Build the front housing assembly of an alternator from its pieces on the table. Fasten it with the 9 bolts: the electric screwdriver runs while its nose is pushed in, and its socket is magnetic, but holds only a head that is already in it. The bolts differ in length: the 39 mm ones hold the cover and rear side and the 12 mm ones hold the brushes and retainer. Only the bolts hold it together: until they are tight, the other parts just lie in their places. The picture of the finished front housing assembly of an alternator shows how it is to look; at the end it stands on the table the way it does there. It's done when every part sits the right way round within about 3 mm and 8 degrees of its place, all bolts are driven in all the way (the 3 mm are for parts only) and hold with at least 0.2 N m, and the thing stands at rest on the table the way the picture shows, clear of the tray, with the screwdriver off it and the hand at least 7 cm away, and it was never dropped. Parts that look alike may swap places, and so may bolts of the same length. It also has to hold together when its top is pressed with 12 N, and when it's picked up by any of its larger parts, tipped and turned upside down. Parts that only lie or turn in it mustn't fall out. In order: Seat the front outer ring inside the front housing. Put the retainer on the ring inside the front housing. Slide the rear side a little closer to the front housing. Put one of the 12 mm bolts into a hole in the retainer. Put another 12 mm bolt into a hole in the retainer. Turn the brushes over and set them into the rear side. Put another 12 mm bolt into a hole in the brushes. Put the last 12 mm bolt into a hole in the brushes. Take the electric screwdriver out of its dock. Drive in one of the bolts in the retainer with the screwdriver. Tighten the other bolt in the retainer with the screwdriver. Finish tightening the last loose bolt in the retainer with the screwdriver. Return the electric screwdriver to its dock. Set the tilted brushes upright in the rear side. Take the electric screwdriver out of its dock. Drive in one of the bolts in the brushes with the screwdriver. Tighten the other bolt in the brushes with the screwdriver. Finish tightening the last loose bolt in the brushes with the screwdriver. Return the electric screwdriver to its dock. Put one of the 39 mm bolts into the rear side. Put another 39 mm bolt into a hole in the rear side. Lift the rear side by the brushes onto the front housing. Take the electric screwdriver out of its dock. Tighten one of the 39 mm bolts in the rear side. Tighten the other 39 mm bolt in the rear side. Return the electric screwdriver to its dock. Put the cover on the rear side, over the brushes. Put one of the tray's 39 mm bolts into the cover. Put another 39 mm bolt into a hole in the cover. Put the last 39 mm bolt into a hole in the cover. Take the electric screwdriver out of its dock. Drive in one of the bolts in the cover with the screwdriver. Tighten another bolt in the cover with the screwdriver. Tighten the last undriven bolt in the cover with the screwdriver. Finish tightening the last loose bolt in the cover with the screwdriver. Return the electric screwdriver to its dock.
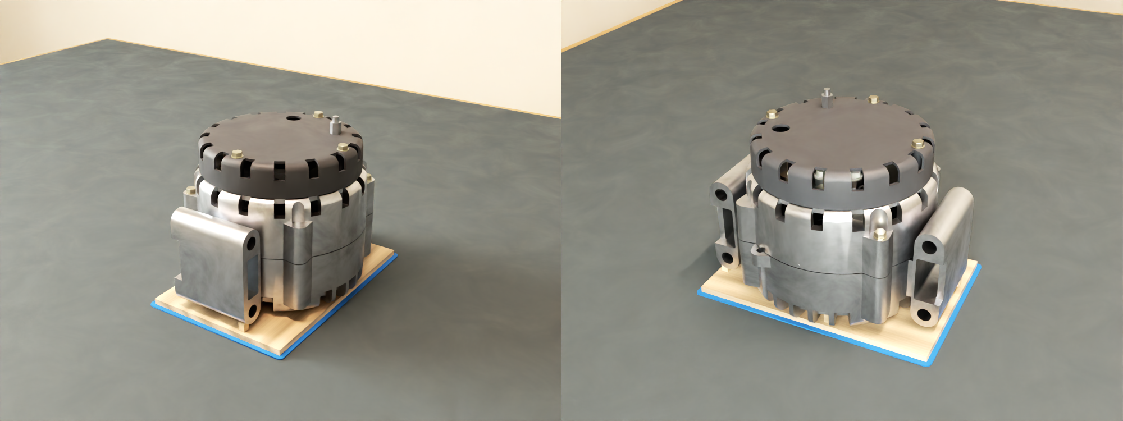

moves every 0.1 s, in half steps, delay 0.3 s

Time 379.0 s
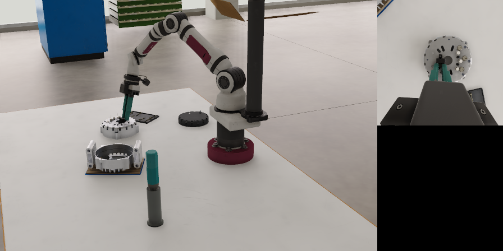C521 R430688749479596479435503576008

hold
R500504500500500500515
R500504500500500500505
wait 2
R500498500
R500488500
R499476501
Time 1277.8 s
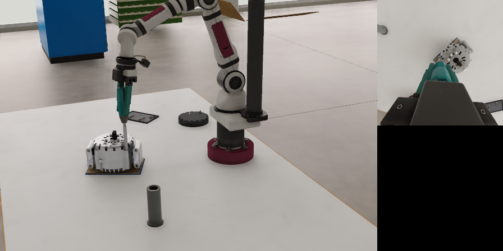C521 R442647654488599489437501577031

hold
hold
hold
hold
hold
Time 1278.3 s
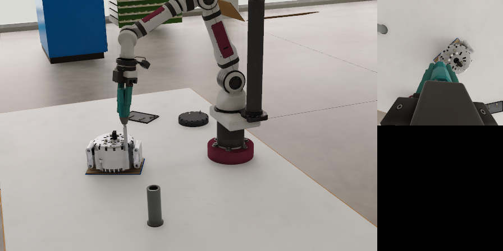C521 R442647654488599489436501577031

hold
R499506501
R499510501
hold
R501510501
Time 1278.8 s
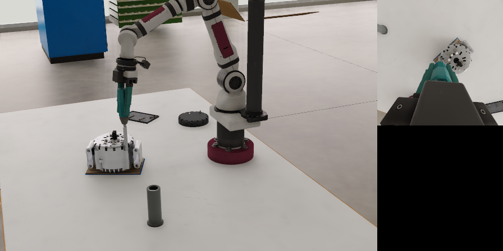C521 R442647654488599489436501577031

hold
R499510501
R499512501
hold
hold
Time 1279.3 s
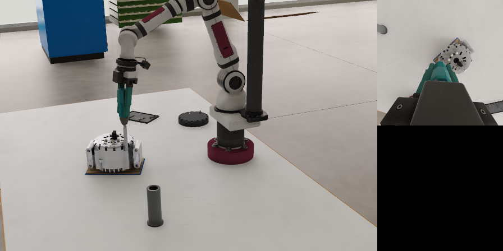C521 R442648654488599489436501577031

hold
hold
hold
R500510500
hold
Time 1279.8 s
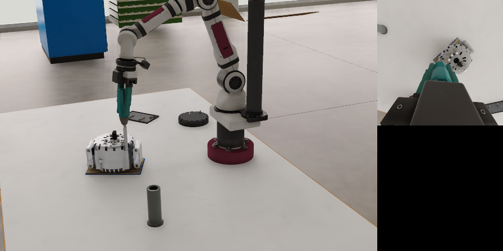C521 R442648654488599489436501577031

hold
R500512503
hold
hold
hold
hold
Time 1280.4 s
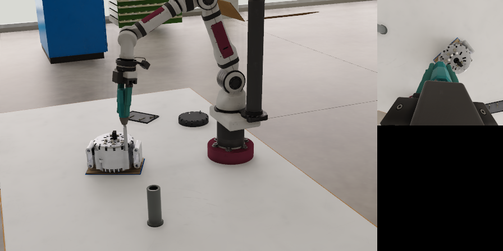C521 R442648654488599489436501577031

hold
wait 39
R500510500
R500488500
R500458500
R500442492501496501500
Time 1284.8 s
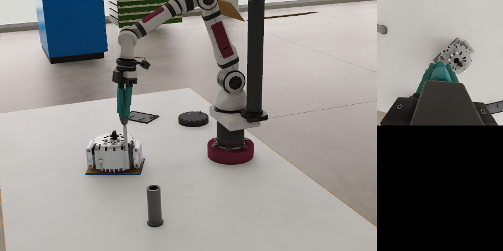C521 R442647654488599489436501577031

R498442474500490500500
R498462450500480500500
R498486426500470500500
R501498412500464500500
R506500408497464500500
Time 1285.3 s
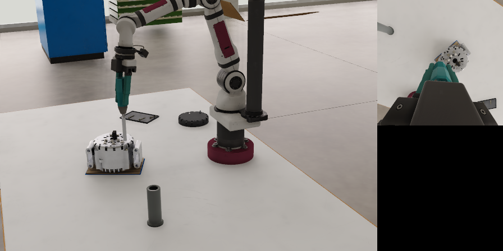C521 R442636648488599489430500572031

R510500407497464500500
R517498406497464500500
R523498406497464500500
R524498408497464500500
R531498407497464500500
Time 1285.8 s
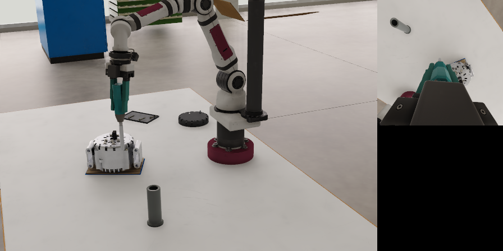C521 R444636624493599487410500545031

R540498407497464500500
R544498409499464501500
R545500410499464501500
R551498413497464500500
R556496416499464499500
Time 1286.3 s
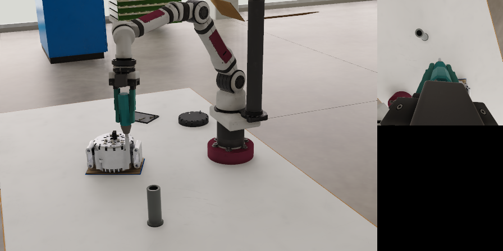C521 R453636599498599485401499512031

R556498422499466499500
R554500429497470500500
R541506447497478500500
R526516469499486499500
R513524485
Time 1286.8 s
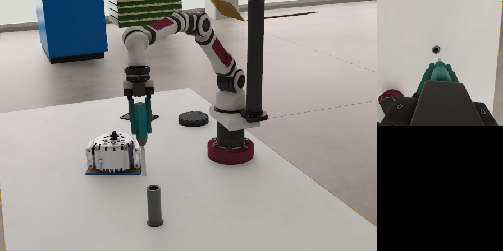C521 R467636577503599485402500481031

R506528495
R503532497
R501536499
R500548500
R499564501
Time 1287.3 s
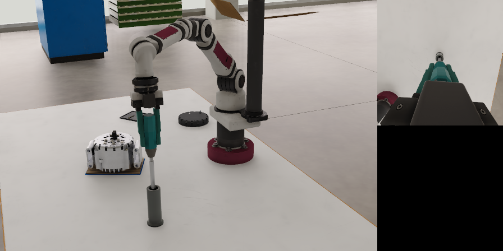C521 R471644572504599485403500475030

R499570501
R500568500
R500552500
R501536501
R501526501
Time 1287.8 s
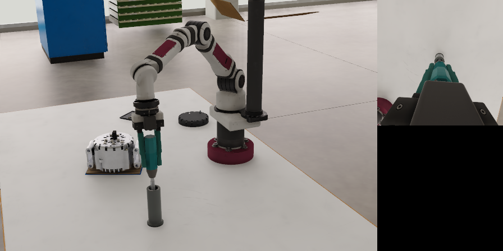C521 R470660572504599485403500475031

R501520501
R501512501
hold
hold
hold
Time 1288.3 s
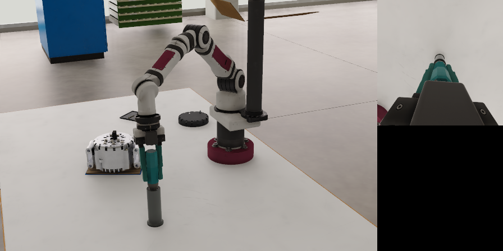C521 R471667572504599484403500475031

hold
hold
hold
R500502503500500500525
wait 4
R500500500
R500498500
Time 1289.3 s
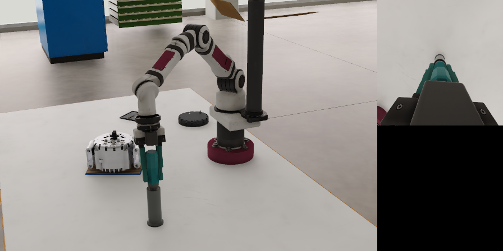C521 R471668573504599484403500475034

R500484503
R500466506
R498448507
R497436511
R497432511
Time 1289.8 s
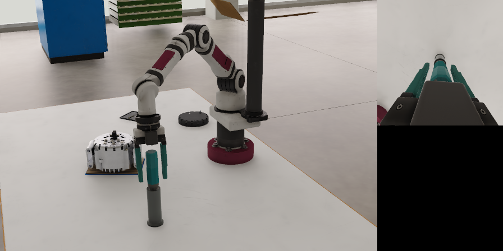C521 R471665573504599484403500475056

R495436510
R497448508
R500462506
R500480503
hold
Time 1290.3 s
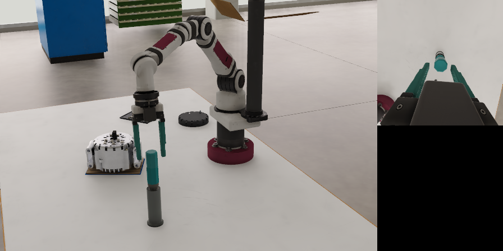C521 R470648576504599484403500475056

R500500500
hold
hold
hold
hold
hold
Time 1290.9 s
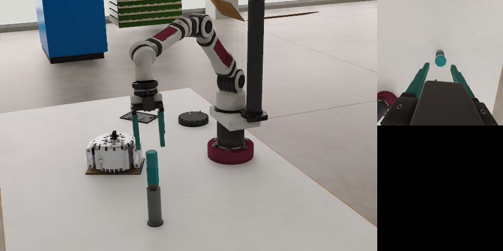C521 R470644576504599484403500475056

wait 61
R497502508500500500474
R487504528501504501500
R478506550503510500500
R471508572503516500500
R467510589504520502500
R464508597507520502500
R464508603508520500500
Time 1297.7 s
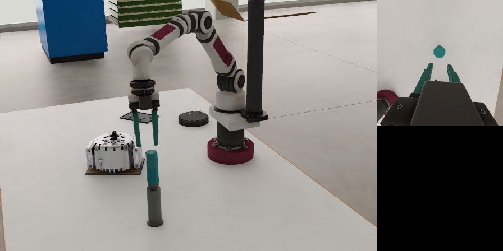C521 R465646589503599485401500483030

R471510605507522499500
R477514605506524500500
R482514605508524500500
R485514605508526500500
R488514608508526500500
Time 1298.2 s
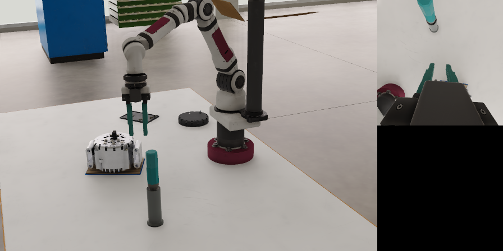C521 R458649614500599488400500502030

R493514609509526498500
R499516609509528498500
R502520609510530499500
R508518609510532496500
R515516608510532496500
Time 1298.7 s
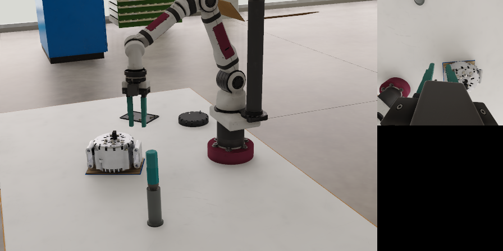C521 R455653643499600493404500527030

R522516607510532496500
R526518606510534496500
R531520602510536496500
R529520598509536495500
R531522593510536493500
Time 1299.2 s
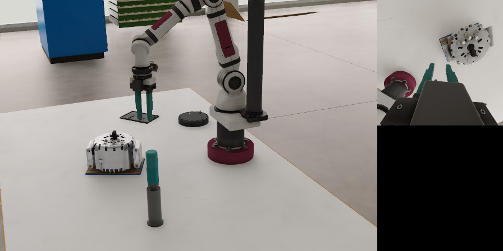C521 R460658672500600499416501554030

R530522592510536493500
R525522590507536493500
R521522589507538493500
R518522589509538492500
R517522590509536492500
